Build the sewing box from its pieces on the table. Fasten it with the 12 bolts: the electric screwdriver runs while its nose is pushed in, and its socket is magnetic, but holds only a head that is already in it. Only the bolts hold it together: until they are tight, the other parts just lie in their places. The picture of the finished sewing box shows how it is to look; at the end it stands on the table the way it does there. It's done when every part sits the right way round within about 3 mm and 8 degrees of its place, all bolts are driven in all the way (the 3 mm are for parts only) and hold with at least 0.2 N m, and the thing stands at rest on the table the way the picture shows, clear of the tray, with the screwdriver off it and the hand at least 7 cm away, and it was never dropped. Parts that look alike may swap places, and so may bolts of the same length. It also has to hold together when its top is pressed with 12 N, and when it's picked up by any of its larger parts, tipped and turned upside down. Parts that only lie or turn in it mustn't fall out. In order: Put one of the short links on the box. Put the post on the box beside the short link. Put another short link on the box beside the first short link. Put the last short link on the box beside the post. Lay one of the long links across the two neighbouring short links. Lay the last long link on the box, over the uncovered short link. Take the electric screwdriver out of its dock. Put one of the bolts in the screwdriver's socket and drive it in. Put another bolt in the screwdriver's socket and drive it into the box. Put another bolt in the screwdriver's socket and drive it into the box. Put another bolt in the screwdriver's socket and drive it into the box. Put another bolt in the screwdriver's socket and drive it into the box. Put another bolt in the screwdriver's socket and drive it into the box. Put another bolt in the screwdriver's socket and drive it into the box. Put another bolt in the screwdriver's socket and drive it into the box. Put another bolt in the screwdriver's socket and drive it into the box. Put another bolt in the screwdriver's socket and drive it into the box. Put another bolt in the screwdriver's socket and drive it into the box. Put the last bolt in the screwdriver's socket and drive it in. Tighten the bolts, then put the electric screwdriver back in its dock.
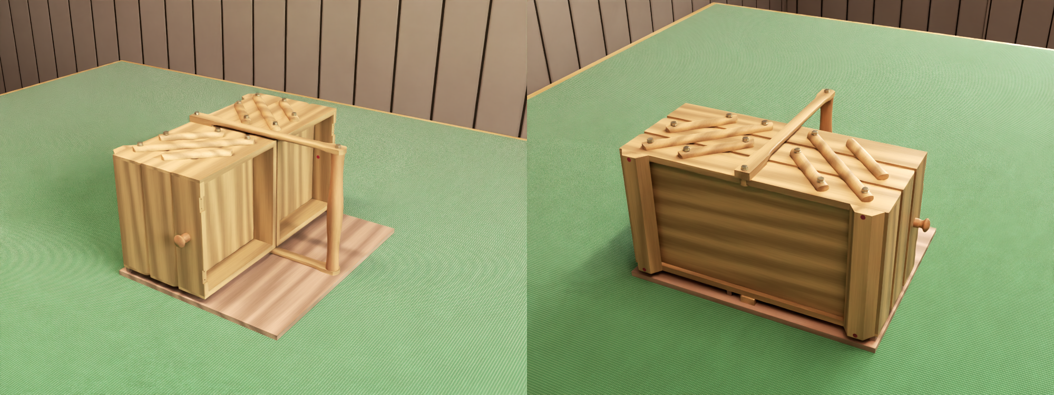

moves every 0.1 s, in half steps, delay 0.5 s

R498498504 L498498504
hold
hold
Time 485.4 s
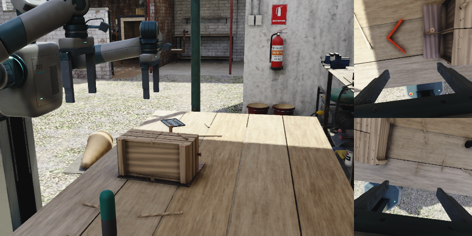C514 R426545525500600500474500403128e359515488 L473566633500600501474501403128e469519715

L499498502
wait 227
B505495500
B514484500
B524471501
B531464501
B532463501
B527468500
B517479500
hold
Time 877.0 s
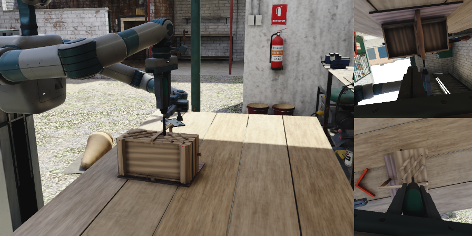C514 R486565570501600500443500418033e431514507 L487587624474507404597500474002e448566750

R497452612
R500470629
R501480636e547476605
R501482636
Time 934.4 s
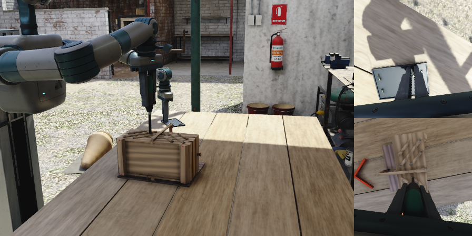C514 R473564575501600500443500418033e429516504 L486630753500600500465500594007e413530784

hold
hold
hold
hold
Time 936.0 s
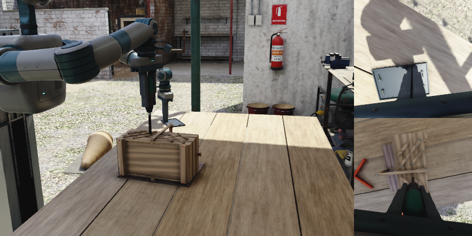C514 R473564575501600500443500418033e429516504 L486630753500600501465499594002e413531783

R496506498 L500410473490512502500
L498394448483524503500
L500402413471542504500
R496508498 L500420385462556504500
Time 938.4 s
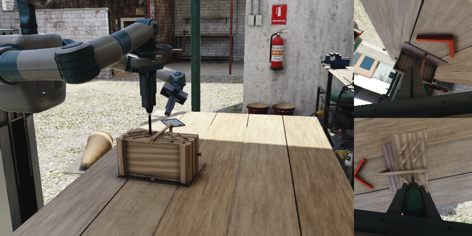C514 R473565575500600500443500418033e429516504 L489593654476538411591541493002e440553764

L490490446
hold
L495498491
hold
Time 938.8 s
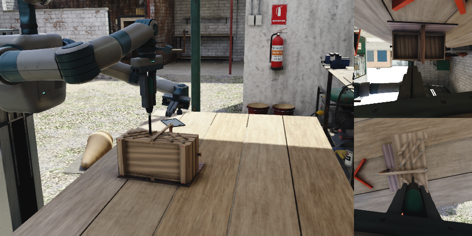C514 R473565575500600500443500418033e429516504 L490588632474512404596507475002e446568751

hold
hold
hold
hold
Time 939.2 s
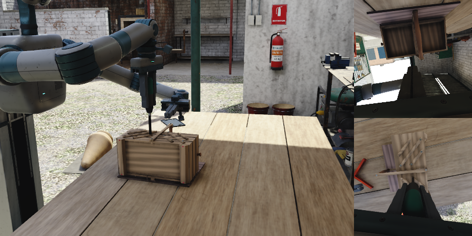C514 R473565575500600500443500418033e429516504 L489587623474507404597500474002e447571748

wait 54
R496498498
R498476499e497470501
R500454509e497436510
R508436530e504408529
R515430561
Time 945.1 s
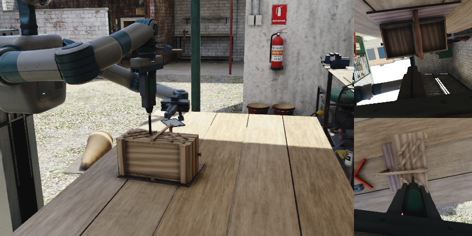C514 R473565575500600500443500418033e429516504 L489587623474507404597500474002e447571748

R525444590e539438584
R533464611
R537478620
R537484625 L498498499
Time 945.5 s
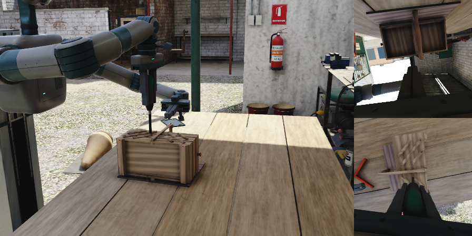C514 R474558577500600500443500418033e429509505 L489587622474507404597500474002e447571748

R535482624
R535482624
R535482621
R532492609
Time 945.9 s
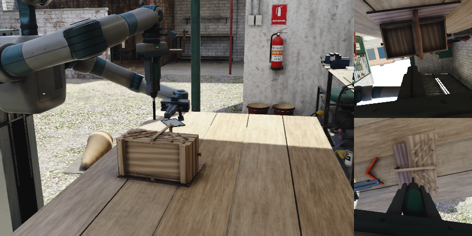C514 R479553592500600500443500418033e436500520 L489587623474507404597500474002e447571748

R523510580
R514522549
R505520522
hold
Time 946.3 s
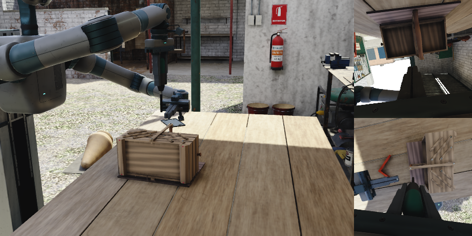C514 R486550614499600500443500418033e443498540 L489587623474507404597500474002e447571748

hold
hold
R498496499
hold
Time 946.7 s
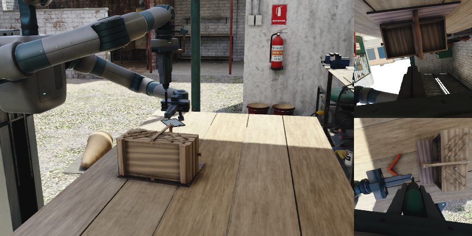C514 R489553623500600500443500418033e446499550 L489587623474507404597500474002e447571748

hold
hold
hold
hold
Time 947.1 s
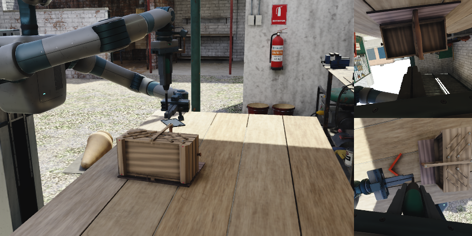C514 R489554623500600500443500418033e446499550 L489587623474507404597500474002e447571748

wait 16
R496498498
R496506498
R497512496
R497516496
R497516496
R496516498
R496516498
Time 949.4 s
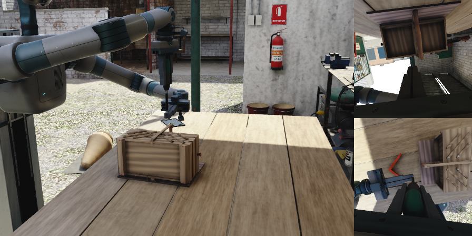C514 R489554623500600500443500418033e446500550 L489587623474507404597500474002e447571748

R496516498
R497514496
hold
R499508497
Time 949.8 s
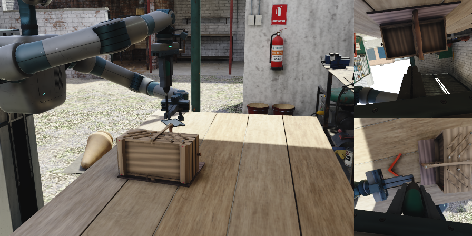C514 R489556623500600500443500418033e446501550 L489588623474507404597500474002e447571748

R497506501
Re501498507
R493504501
hold
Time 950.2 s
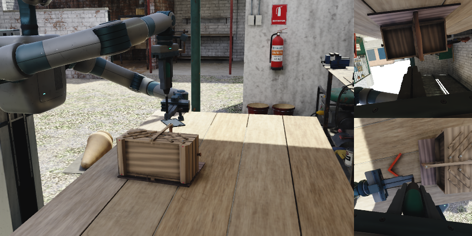C514 R489558623500600501443501418033e447502549 L489588623474508404597500474002e447571748

R495502497
R497498496
R497492496
R497492496
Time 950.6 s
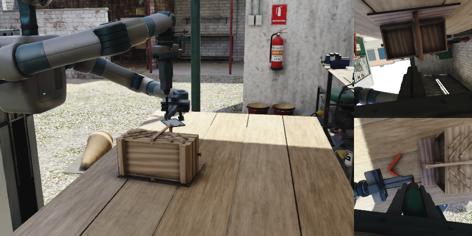C514 R489558623500600500443500418033e447501550 L489588623474508404597500474002e447571748

R496494498
hold
hold
hold
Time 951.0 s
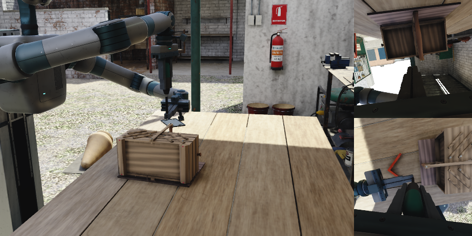C514 R489557623500600500443501418033e446501550 L489587623474508404597500474002e447571748

hold
hold
hold
hold
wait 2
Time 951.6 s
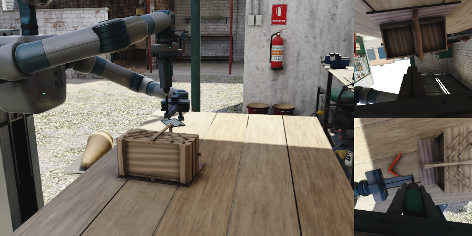C514 R489557623500600501443501418033e446500550 L489587623474507404597500474002e447571748

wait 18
L498496499500500500514
L498496499500500500507
hold
hold
hold
R496492498 L497498505
R495488496 L500500513
R490476484 L505500527
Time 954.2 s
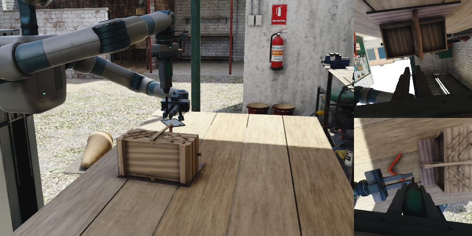C514 R489557623500600500443500418033e446501550 L489587623474507404597500474008e447571748

R482466464 L507500541
R464470436 L504504555506500492500
R450480407 L500510569514502485500
R438490385 L496518591524504474500
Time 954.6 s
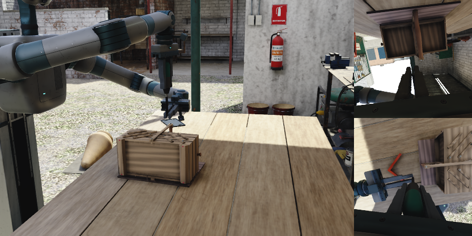C514 R489557623500600501443501418033e446500549 L489587623474507404597500474009e447571748

R434494375 L495524611532506467500
R434498375 L495528629537508460500e466422566
R434500375 L497530639540508459500
R434500375 L495532642540512459500
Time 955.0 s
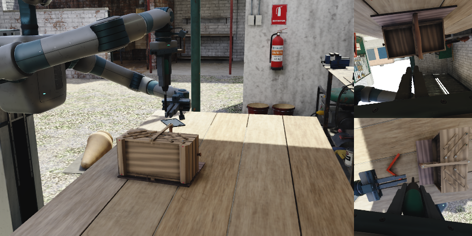C514 R485553615501600500443501418033e444498541 L490588632475510404597498474007e444569753

R434500375 L495534644542514460500
R436500376 L495532644541516462500
R439502384e428514401 L495530644541518462500
R450514407 L495530644542520465500
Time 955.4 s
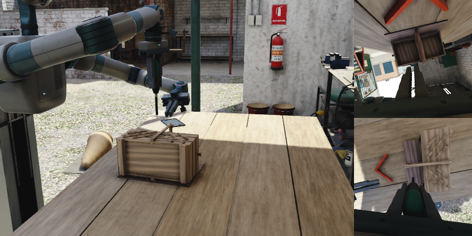C514 R476553598501600501443501418033e436499520 L490592648475530408594486470007e439557763

R464524436 L496528645542522465500
R480524464 L496530645543522467500
L498528646543524467500
L498528646543524470500
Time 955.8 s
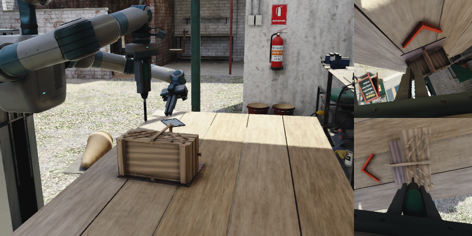C514 R466553578501600501443501418033e425502502 L490597671479554419587473459007e431547772

L498526646543526470500
L496524645544528473500
L495524647545528475500
L495522647544530477500
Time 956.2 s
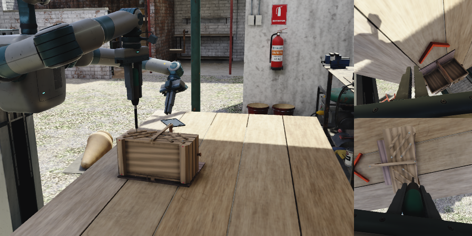C514 R461557568500600500443501418033e419505495 L489603698483577438574468441007e425539777

L495522649546530478500
L496526649545530480500
L497532643546530482500
L497552625540526486500
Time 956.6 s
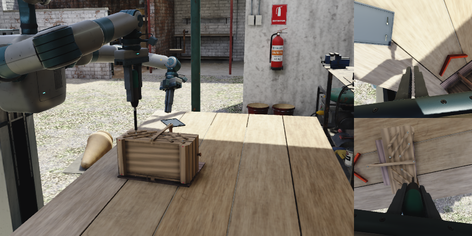C514 R461557567500600500443500418033e419505494 L489608722489591460559474424007e418534781

L498572601532520489500
L497580565521514493500
L497574534
L497548512
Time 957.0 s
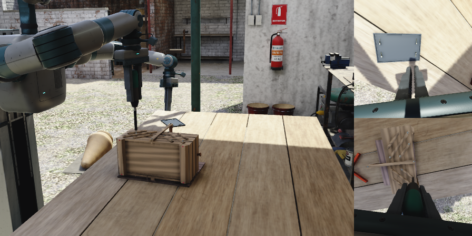C514 R461557568500600500443500418033e419505494 L489612746495599485543488410007e413529784

L496524503
hold
hold
hold
